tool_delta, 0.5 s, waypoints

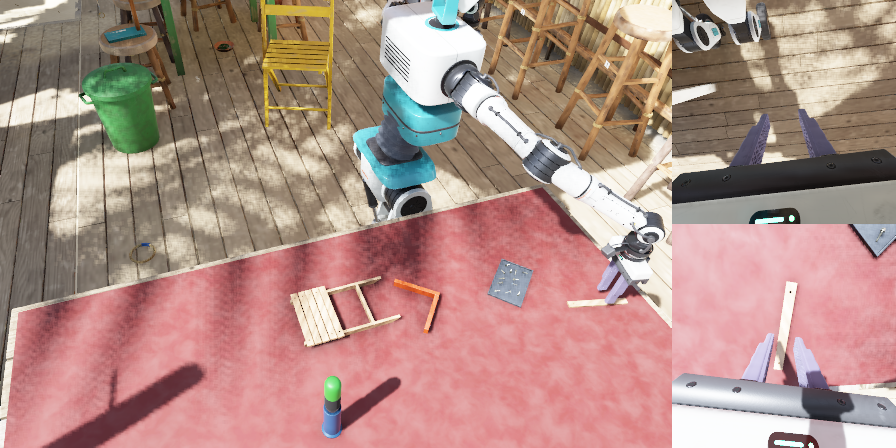R 766 1139 846, 0 100 -1, -9 1 100, 34. L 504 1017 1832, 0 100 0, -35 0 94, 49. Base. Camera 1186, 1 72 69, 100 -1 0

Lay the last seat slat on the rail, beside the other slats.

R515499533500500501501 L500500500 B500500500
